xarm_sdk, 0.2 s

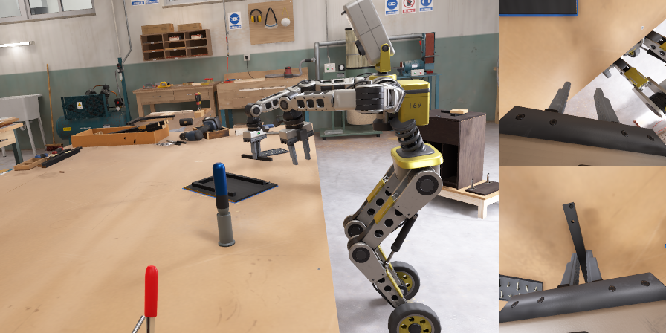R 586 -87 45, 0 0 -100, 54 84 0, 14. L 369 324 127, -13 -9 -99, -79 -59 16, 45. Base. Camera 317 1846 521, 15 -95 -26, -99 -13 -8
right.set_servo_cartesian([585.7, -86.5, 44.7, 179.8, 0.1, 147.1])
right.set_gripper_position(106)
left.set_servo_cartesian([369.5, 323.7, 126.7, 170.8, 0.2, -53.1])
left.set_gripper_position(345)
base.move(0.0, 0.0, 0.0)

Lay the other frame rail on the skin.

right.set_servo_cartesian([583.2, -86.7, 74.7, 182.3, 0.0, 152.1])
right.set_gripper_position(4)
left.set_servo_cartesian([390.1, 283.4, 131.1, 158.5, -0.3, -45.1])
